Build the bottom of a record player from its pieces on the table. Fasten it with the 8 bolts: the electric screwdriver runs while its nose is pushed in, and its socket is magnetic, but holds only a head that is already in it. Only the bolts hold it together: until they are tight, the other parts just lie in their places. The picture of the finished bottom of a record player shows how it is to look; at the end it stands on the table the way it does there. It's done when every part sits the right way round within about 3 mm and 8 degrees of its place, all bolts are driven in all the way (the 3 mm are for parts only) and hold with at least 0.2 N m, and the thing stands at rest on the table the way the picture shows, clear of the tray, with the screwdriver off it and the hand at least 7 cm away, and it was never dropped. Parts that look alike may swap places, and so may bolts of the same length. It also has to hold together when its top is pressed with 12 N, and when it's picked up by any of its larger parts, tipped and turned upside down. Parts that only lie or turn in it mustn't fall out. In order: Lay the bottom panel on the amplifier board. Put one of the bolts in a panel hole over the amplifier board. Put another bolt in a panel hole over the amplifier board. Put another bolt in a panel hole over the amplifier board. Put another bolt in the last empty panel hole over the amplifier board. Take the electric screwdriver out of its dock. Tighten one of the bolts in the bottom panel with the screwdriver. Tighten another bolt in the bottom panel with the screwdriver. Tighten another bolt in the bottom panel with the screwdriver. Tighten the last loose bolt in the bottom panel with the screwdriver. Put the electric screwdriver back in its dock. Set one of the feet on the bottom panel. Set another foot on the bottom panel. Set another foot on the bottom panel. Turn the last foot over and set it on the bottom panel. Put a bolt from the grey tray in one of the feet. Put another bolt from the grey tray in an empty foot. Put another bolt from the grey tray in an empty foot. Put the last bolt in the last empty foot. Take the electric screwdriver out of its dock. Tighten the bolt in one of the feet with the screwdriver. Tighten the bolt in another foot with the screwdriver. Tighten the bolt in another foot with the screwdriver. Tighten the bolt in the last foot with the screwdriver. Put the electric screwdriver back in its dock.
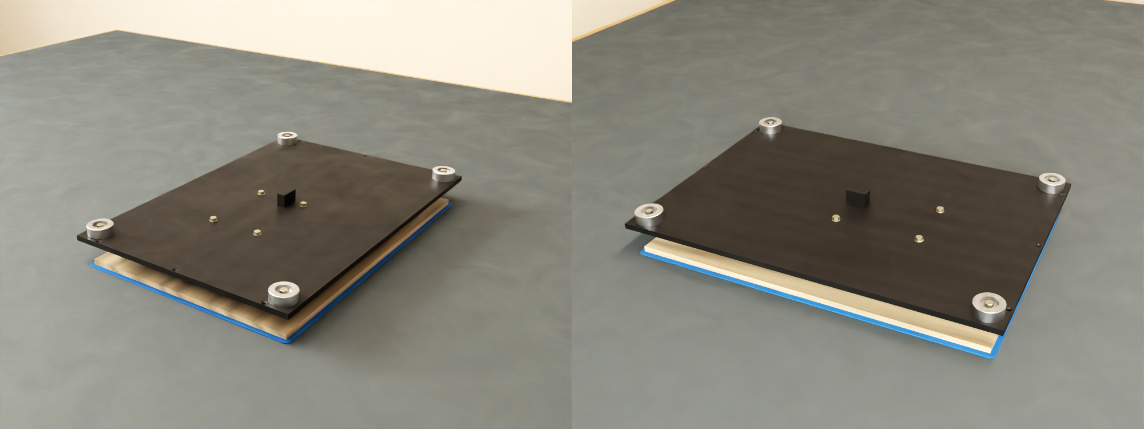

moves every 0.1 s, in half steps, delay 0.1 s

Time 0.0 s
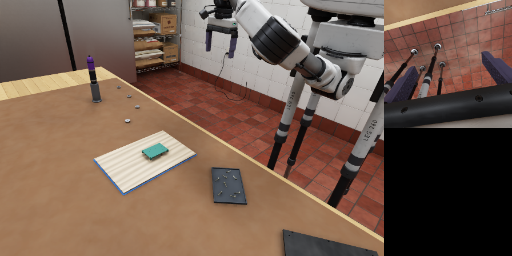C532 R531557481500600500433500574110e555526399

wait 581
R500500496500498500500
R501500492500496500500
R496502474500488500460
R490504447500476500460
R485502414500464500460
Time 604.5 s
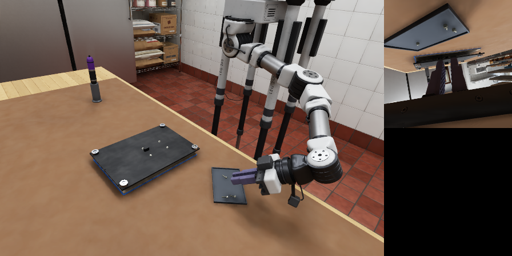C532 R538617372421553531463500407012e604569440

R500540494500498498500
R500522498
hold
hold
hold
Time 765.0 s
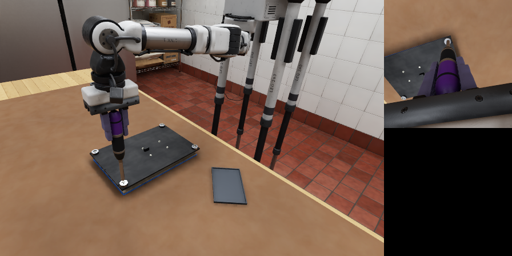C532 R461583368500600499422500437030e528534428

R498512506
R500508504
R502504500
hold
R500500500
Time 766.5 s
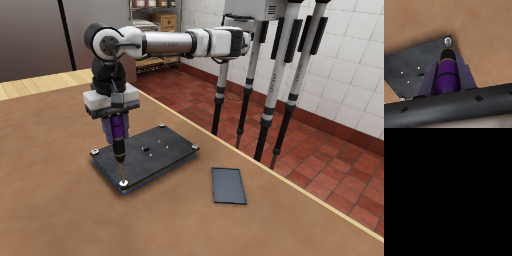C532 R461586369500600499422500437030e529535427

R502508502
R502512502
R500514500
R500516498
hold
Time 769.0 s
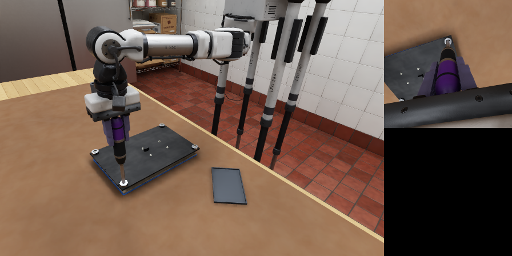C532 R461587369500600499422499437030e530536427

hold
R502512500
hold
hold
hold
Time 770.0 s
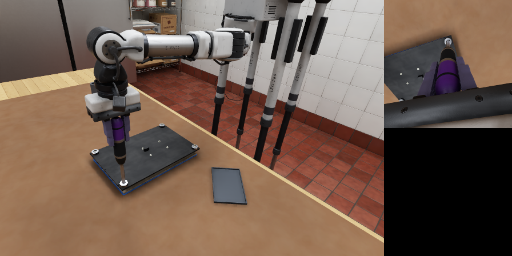C532 R461588369499600499422499437030e531536427

hold
hold
R502512500
hold
hold
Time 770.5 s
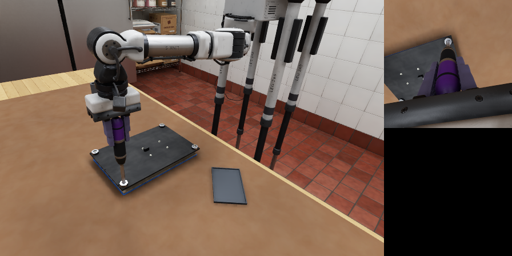C532 R461588369499600499422499437030e531536427

R502514500
hold
hold
R500512498
hold
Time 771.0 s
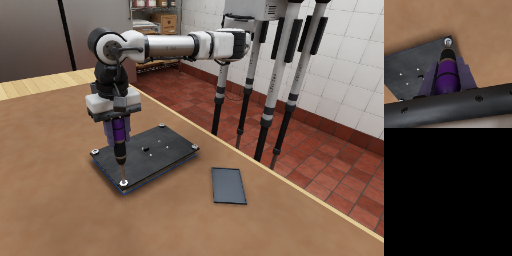C532 R461588369499600499422498437030e531536427

hold
R500512500
hold
hold
hold
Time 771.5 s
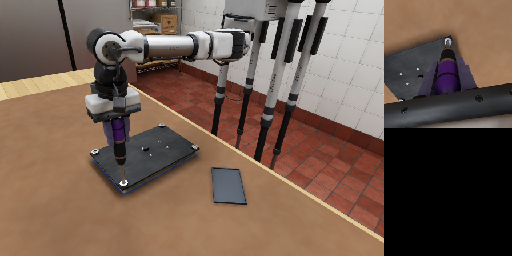C532 R461588369499600499422499437030e531536427

hold
R502512500
hold
hold
R500512500
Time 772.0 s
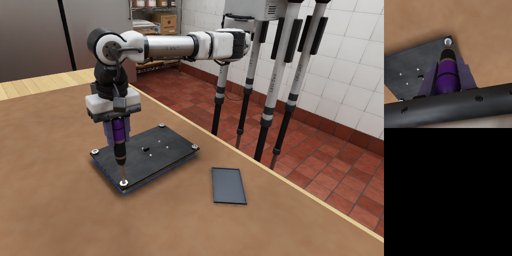C532 R461588369499600499422499437030e531536427

hold
hold
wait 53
R500508500
R500504500
R500498500
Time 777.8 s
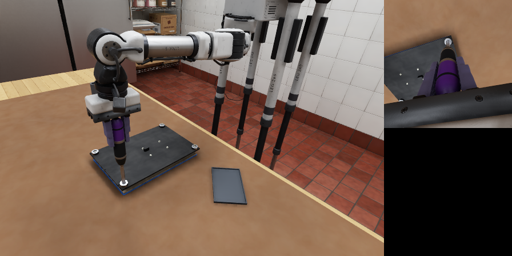C532 R461588369499600499422499437030e531536427

R500492500
R500486500
R502474500
R506458502
R511458511
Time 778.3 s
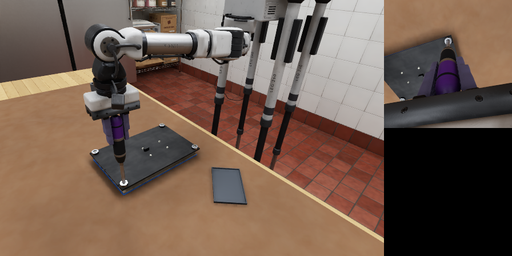C532 R461585369500600499422500437030e530535427

R528474524
R547488540
R569496558
R582498571502498500500
R586500573
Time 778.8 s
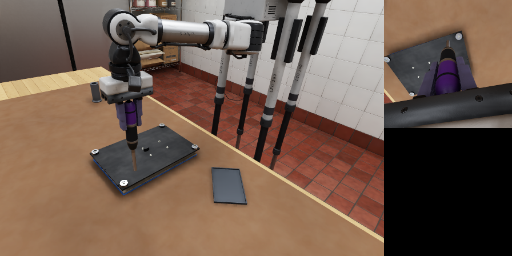C532 R470580377500600498422499437030e546530425

R586500573
R584498577
R586498581502498498500
R586498581e600482532
R584502577
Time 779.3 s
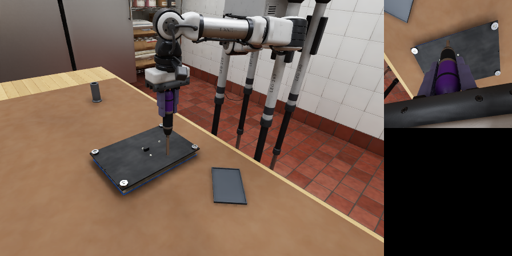C532 R492579397500600499423499436030e576526429

R578502575
R571502568502498500500
R554500551
R535500533
R515506517
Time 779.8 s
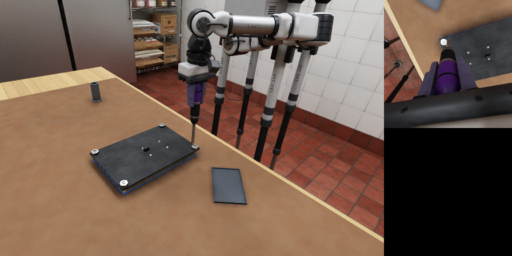C532 R510580415500600499424499435030e598524439

R505510506
R500508500
hold
R500498500
hold
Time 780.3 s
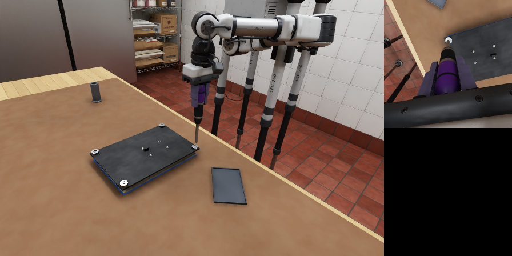C532 R512582417500600500424500435030e600525440

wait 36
R500500500
R498502502500504500500
R496508504500506500500
R496516504500508500500
R496518502500506500500
R498512502500504500500
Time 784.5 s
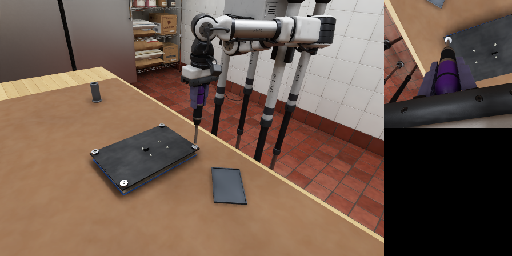C532 R512584417500600500422500438030e599526439

R498504500
R500502500
hold
hold
hold
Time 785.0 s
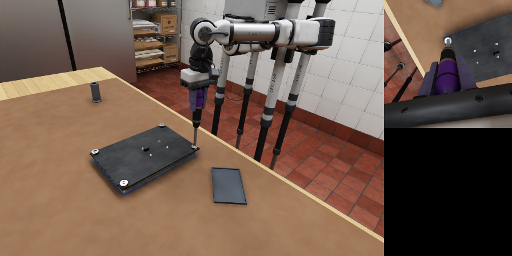C532 R511586417500600500421500439030e599527439

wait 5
R500500500
R500502500
R498506500
R498510500
R500514500
R500514500
R500514500
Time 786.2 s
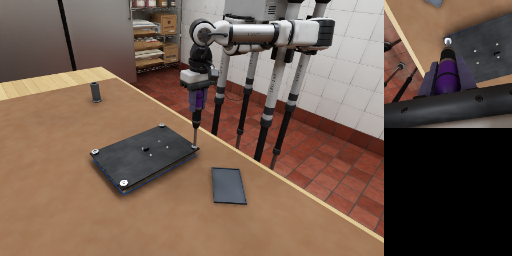C532 R511586417501600500421500439030e599527438

hold
hold
R500512498
hold
hold
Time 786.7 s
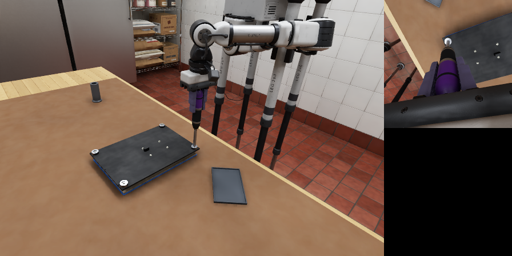C532 R511587418500600500421500439030e599528438

hold
hold
R500512498
hold
hold
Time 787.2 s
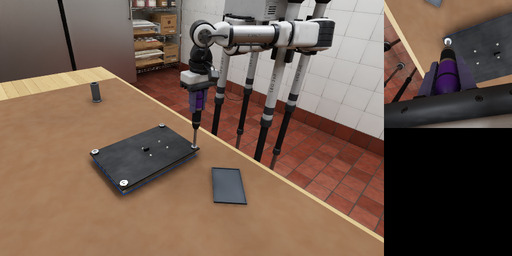C532 R511587417500600500421500439030e599528438

hold
hold
R502512500
hold
R502512498
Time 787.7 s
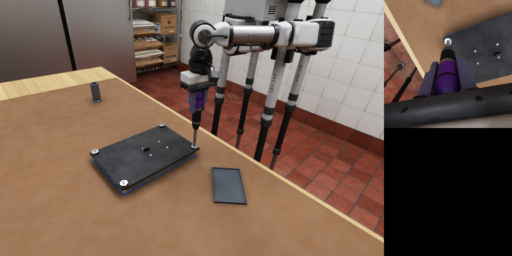C532 R511587417500600500421500439030e599528438

hold
hold
hold
hold
hold
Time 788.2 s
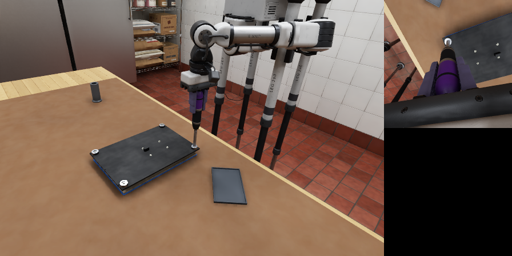C532 R511587417500600500421500439030e599528438

hold
hold
R500510500
hold
hold
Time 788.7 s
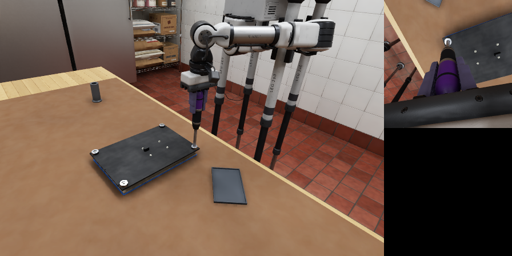C532 R511588417500600500421500439030e599528438

R500512498
hold
hold
hold
R500512498
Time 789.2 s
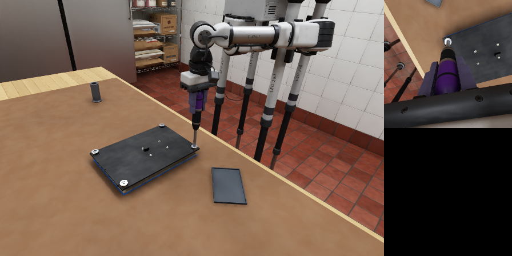C532 R511588417500600500421500439030e599528438

hold
R502512498
hold
hold
R500512498
